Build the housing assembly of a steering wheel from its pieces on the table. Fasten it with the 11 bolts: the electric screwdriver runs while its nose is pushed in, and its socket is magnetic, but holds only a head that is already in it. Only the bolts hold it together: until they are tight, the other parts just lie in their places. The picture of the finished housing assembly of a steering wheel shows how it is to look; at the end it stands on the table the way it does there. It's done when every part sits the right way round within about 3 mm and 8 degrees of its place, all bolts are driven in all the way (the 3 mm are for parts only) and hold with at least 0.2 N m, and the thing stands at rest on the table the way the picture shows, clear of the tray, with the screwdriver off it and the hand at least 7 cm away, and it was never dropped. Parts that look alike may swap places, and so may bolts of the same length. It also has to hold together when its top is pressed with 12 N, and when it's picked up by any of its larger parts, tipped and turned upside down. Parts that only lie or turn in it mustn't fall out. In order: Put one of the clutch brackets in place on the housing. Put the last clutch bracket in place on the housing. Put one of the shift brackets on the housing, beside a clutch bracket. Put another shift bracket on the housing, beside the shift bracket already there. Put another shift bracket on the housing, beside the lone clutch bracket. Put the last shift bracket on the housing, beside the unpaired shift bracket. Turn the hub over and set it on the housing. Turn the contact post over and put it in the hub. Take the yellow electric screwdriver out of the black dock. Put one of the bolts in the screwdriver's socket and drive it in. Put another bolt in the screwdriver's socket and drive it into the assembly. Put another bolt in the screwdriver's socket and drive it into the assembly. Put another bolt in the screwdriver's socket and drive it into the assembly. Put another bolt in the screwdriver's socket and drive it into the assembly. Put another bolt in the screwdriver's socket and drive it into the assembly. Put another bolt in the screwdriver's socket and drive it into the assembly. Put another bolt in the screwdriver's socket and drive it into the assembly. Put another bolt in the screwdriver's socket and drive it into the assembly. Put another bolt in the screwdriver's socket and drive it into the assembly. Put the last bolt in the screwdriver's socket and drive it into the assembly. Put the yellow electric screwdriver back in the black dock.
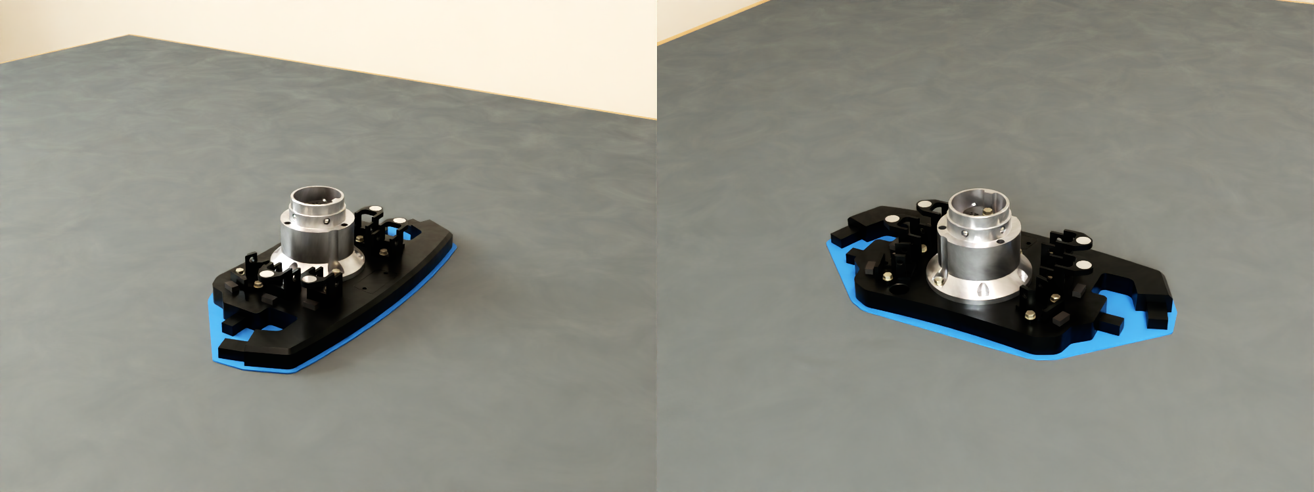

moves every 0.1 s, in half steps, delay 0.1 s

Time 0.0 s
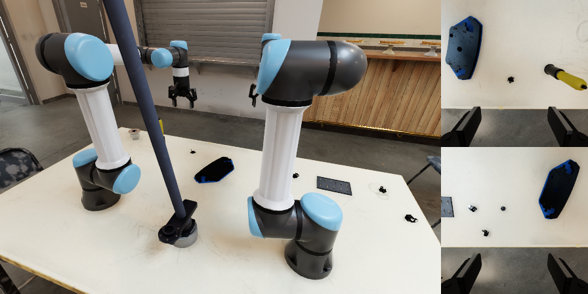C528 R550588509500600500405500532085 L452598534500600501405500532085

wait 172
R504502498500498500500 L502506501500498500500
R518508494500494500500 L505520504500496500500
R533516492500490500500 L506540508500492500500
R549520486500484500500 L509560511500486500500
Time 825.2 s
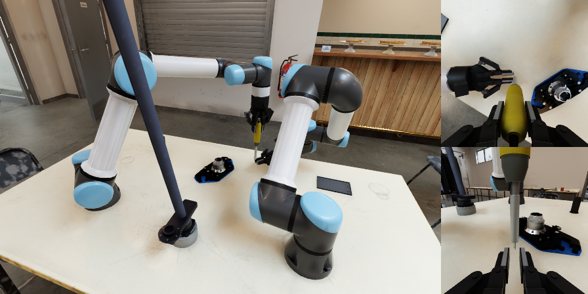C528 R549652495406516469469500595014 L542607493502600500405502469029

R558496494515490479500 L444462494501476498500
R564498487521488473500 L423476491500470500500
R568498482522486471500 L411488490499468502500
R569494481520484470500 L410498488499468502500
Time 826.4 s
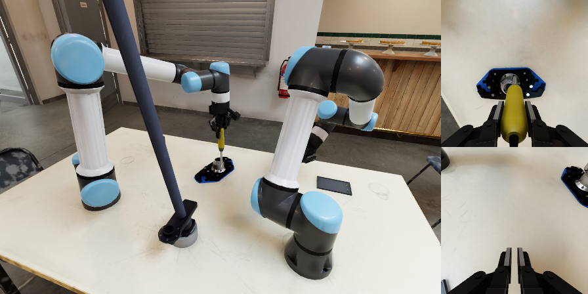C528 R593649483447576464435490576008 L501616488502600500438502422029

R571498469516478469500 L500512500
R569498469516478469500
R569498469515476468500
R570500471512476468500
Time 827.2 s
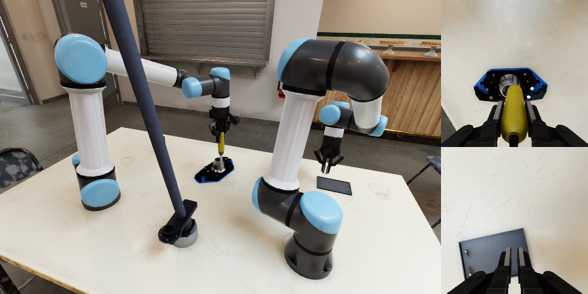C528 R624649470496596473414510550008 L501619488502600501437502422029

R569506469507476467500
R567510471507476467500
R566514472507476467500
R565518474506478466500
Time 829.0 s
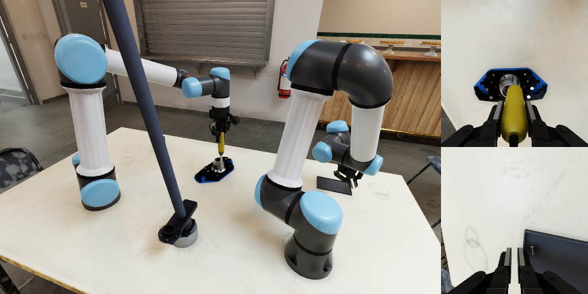C528 R649659460542590487414544525008 L501619488502600501437502422029

hold
hold
hold
hold
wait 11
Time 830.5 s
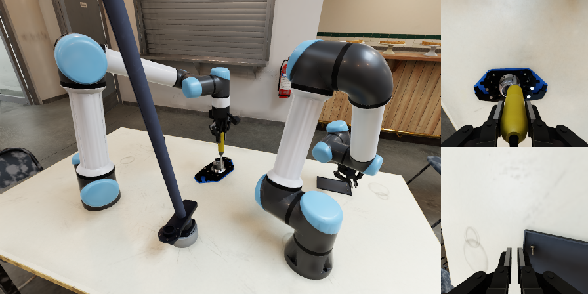C528 R649659460542590487414544525008 L501619488502600501437502422029

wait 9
L500500500
L500506506
L499510510
L498508506
L500504500
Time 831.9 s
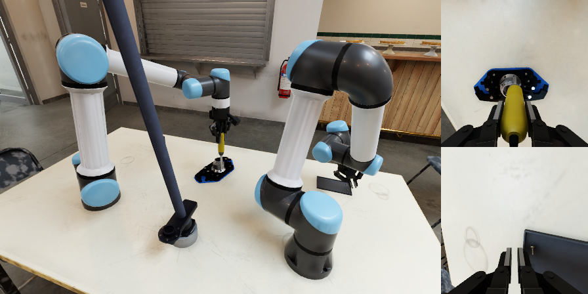C528 R649659460542590487414544525008 L501620489502600500437502422029

hold
hold
hold
hold
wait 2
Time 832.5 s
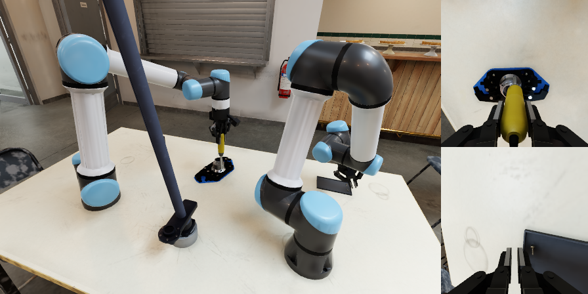C528 R649659460542590487414544525008 L501621489502600501437502422029

hold
hold
L500500500
L500502500
hold
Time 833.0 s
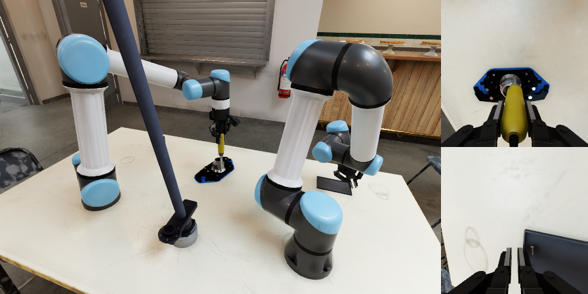C528 R649659460542590487414544525008 L501621489502600501437502422029

L500502500
hold
hold
L500500500
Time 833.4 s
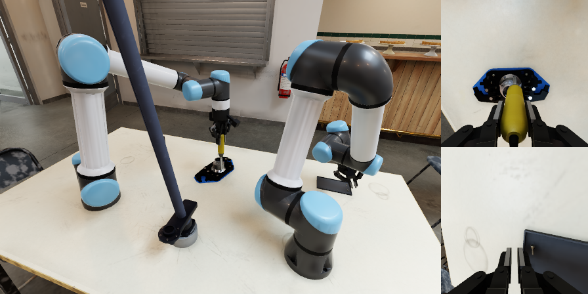C528 R649659460542590487414544525008 L501622489502600501437502422029

hold
hold
L500500500
hold
hold
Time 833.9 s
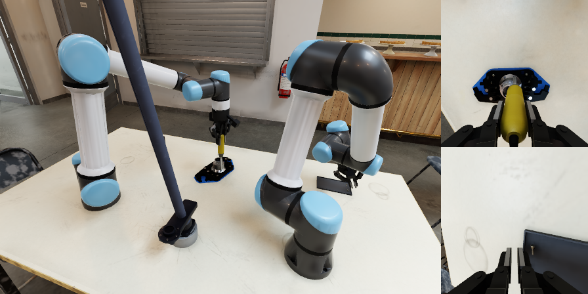C528 R649659460542590487414544525008 L501622489502600501437502422029

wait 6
L500502500
L500506500
L500508500
L500506500
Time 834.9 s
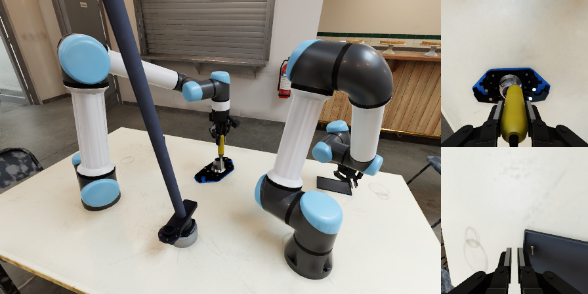C528 R649659460542590487414544525008 L501623489502600501437502422029

L500506500
L500508500
hold
hold
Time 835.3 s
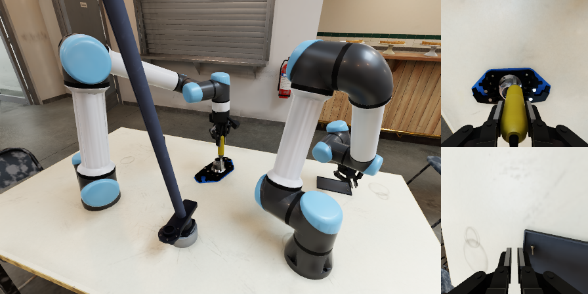C528 R649659460542590487414544525008 L501624489502600501437502422029

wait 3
L500508500
L500510500
hold
L500510500
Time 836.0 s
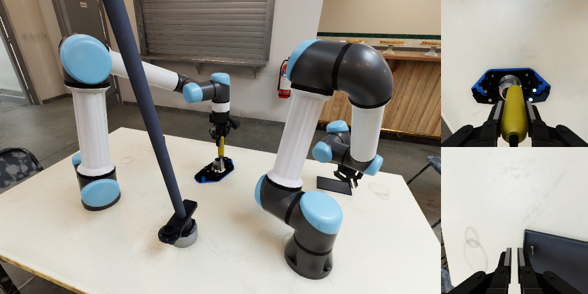C528 R649659460542590487414544525008 L501624489502600501437501422029

hold
hold
hold
L500510500
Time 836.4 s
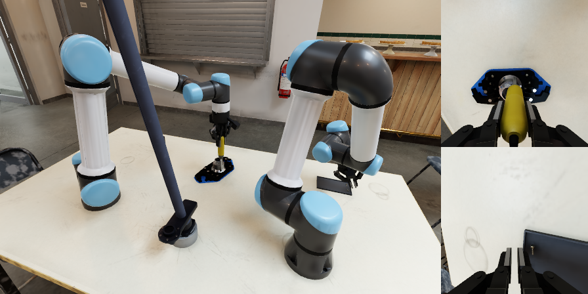C528 R649659460542590487414544525008 L501624489502600500437501422029

hold
hold
L500510500
hold
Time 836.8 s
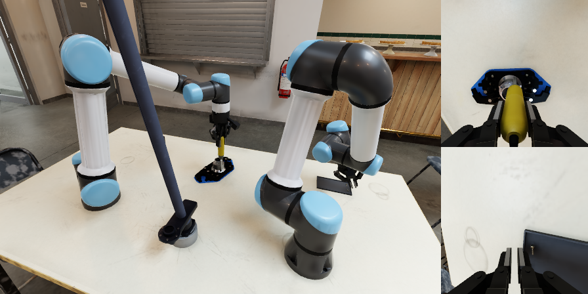C528 R649659460542590487414544525008 L501625489502600500437501422029

hold
hold
L500510500
hold
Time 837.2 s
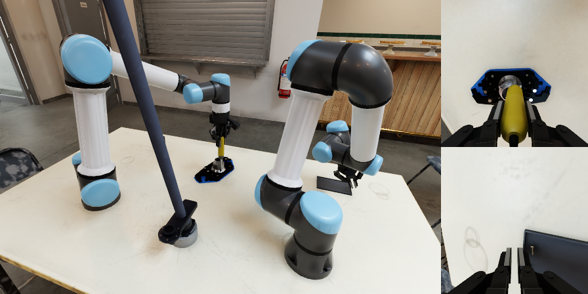C528 R649659460542590487414544525008 L501625489502600500437501422029

hold
hold
L500510500
hold
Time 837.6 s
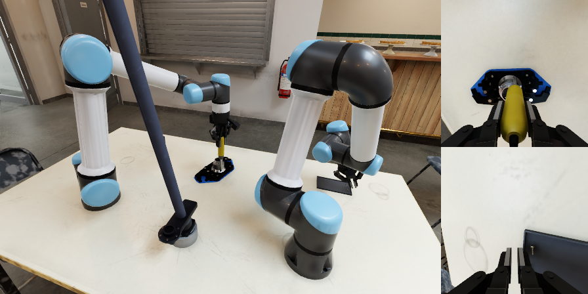C528 R649659460542590487414544525008 L501625489502600500437501422029

hold
hold
L500510500
hold
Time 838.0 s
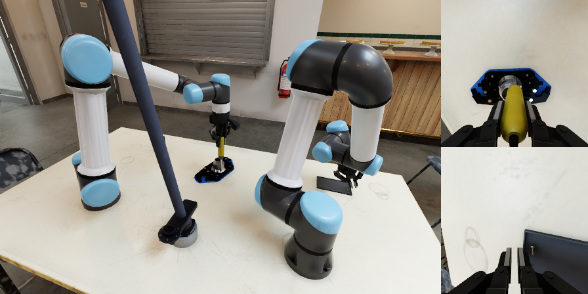C528 R649659460542590487414544525008 L501625489502600500437501422029

hold
hold
L500510500
hold
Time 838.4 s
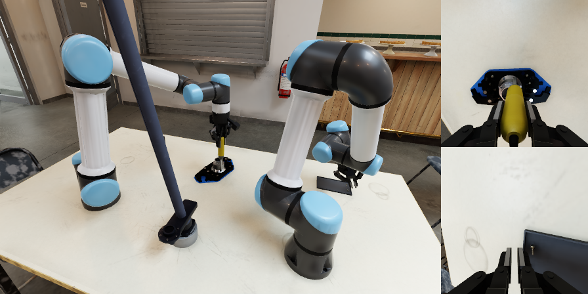C528 R649659460542590487414544525008 L501625489502600500437501422029

hold
hold
L500510500
hold
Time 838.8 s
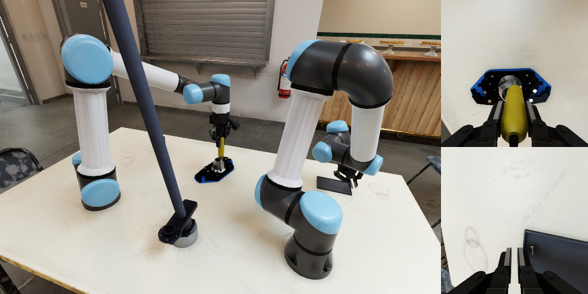C528 R649659460542590487414544525008 L501625489502600500437501422029

hold
hold
hold
L498510499
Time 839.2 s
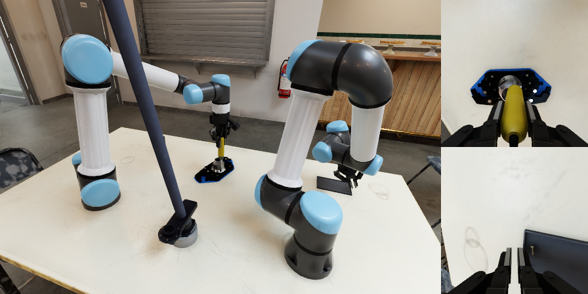C528 R649659460542590487414544525008 L501626489502600500437501422029

hold
hold
L500510500
hold
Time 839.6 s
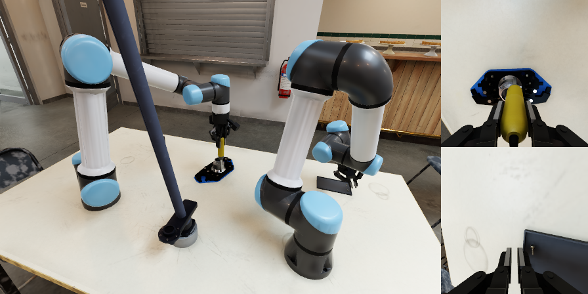C528 R649659460542590487414544525008 L501626489502600501437502422029

hold
hold
hold
hold
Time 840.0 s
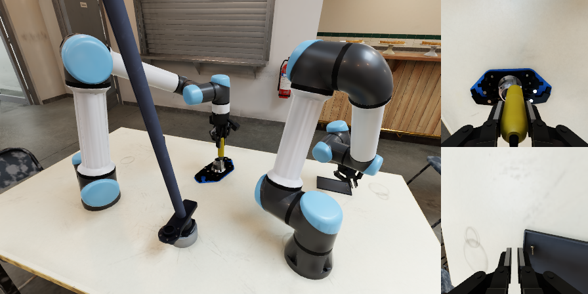C528 R649659460542590487414544525008 L501626489502600500438501421029

L500510500
hold
hold
hold
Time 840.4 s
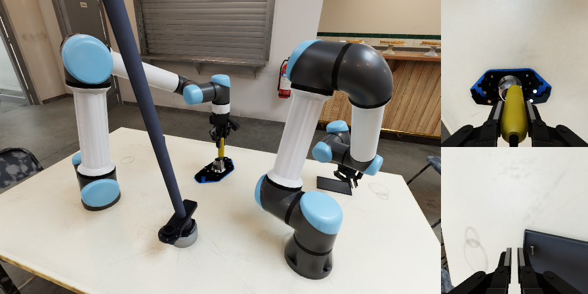C528 R649659460542590487414544525008 L501626489502600500437501422029

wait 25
R500504500
R502512501
R503518503
R503516503
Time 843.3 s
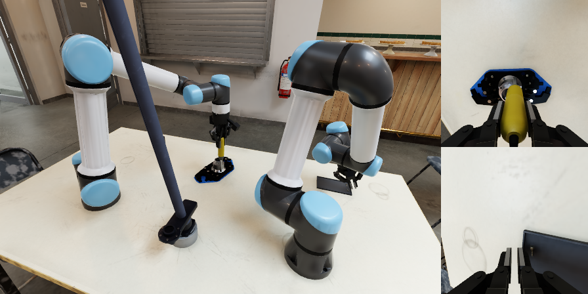C528 R649662460542590487414544525008 L501626489502600500437501422029

R502510501
hold
R497502500
R496502502
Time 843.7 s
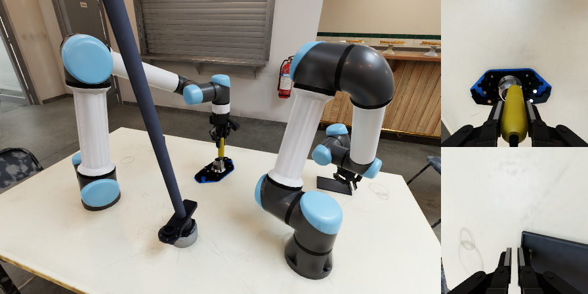C528 R649663460542590487414544525008 L501626489502600500437501422029

R493500502
R493500502
R492500503
R492500503
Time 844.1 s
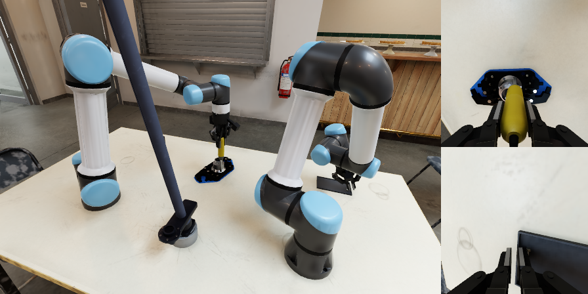C528 R648663461542590487414544525008 L501626489502600500437501422029

R493498502
R493500502
R493500502
R493500502
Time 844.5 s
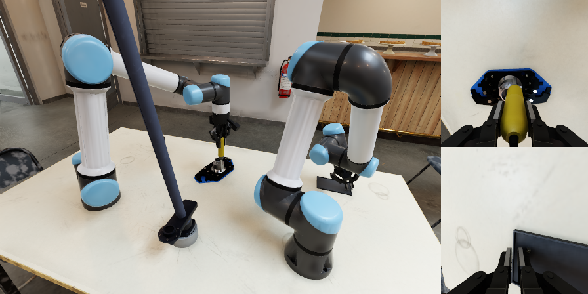C528 R646663461542590487414544525008 L501626489502600500437501422029

R492500503
R492500503
R493496502502500501500
R497488500503502503500
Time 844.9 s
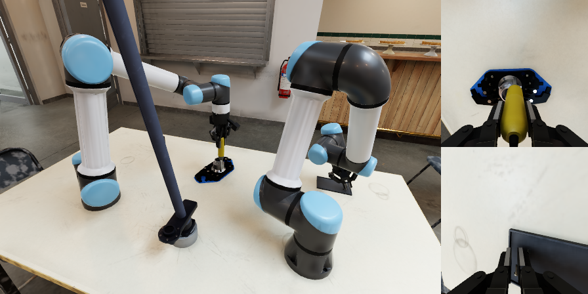C528 R644663462542590488414544526008 L501626489502600500437501422029

R500484500505504507500
R499490502510510513500
R496498505511518520500
R498502506515522526500
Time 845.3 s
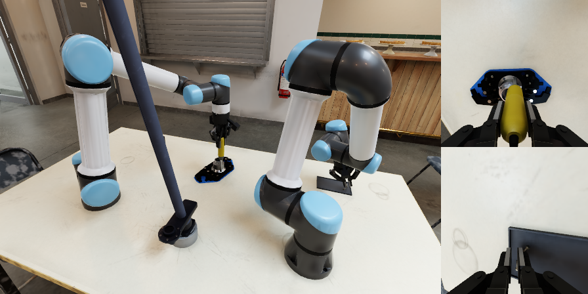C528 R644661463532594490413534535008 L501626489502600500437501422029

R496504507515524529500
R496504507515526532500
R498504506514526530500
R499504504510520525500
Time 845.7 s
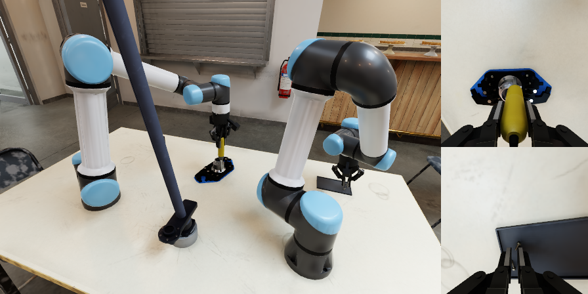C528 R643662464510599497416510554008 L501626489502600500437501422029

R497502503507514517500
R497502503504510511500
R499502502503506508500
hold
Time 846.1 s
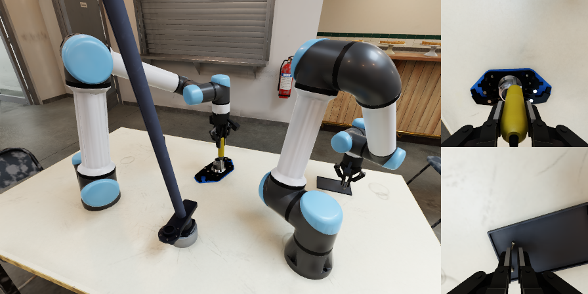C528 R643662465500600500421500561008 L501626489502600500437501422029

hold
hold
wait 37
R500496500500506500500
R504490501500516500500
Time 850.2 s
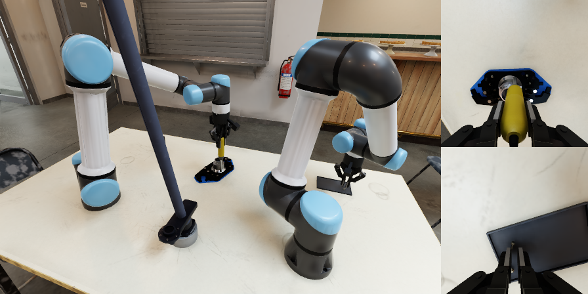C528 R643662465500600500422500562008 L501626489502600500437501422029

R507484501500528500500
R507488501499534502500
R507496501500532500500
R504512498500518500500
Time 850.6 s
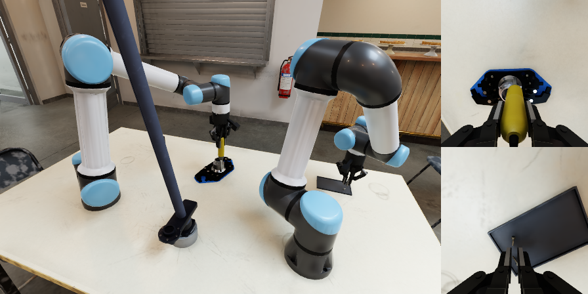C528 R644660465500600500438500578008 L501626489502600500437501422029

R501520498
R500514500
hold
hold
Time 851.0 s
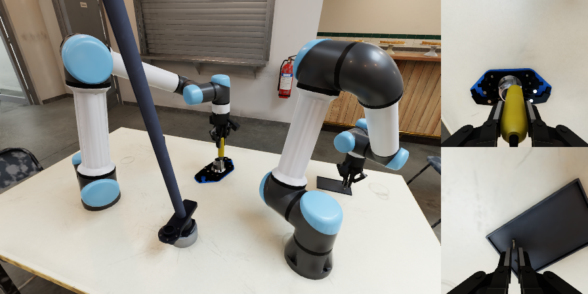C528 R644662465500600500439500579008 L501626489502600500437501422029

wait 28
R500502500
R500506500
R500506500
R500506500
R501506498
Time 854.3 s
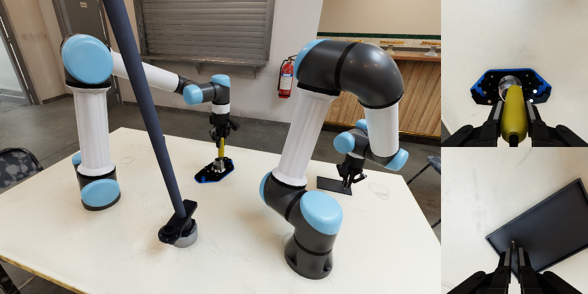C528 R644663465500600500439500579008 L501626489502600500437501422029

R500506497
R500504500
R500504500
R500506500
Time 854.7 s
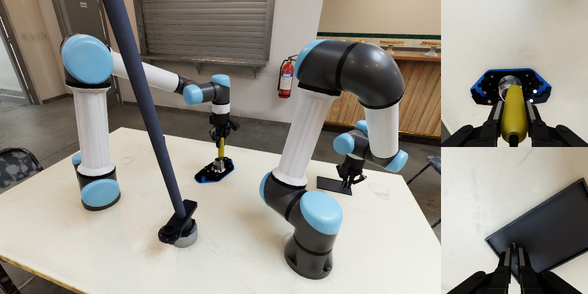C528 R644664465500600500439500579008 L501626489502600500437501422029

R500506500
R500504500
R501504498
R500506497
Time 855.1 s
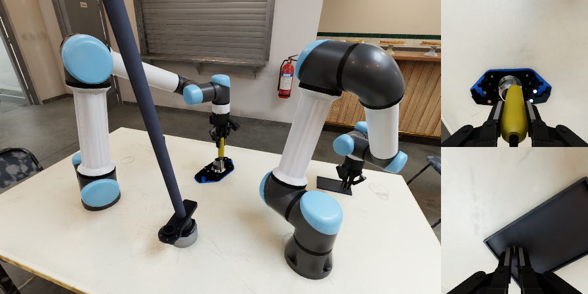C528 R644665464500600500439500579008 L501626489502600500437501422029

R498506499
hold
hold
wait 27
R498506499500502500500
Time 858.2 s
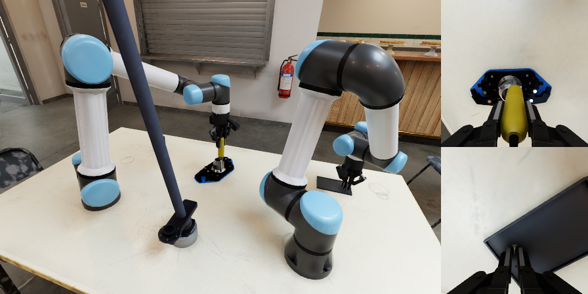C528 R644665464500600500439500579008 L501626489502600500437501422029

R498504499500506500500
R497502497499510502500
hold
R498502499500502500500
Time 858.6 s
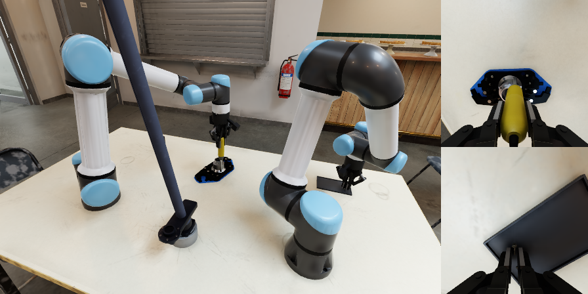C528 R644665464500600500443500582008 L501626489502600500437501422029

hold
hold
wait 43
R500502500500500500497
hold
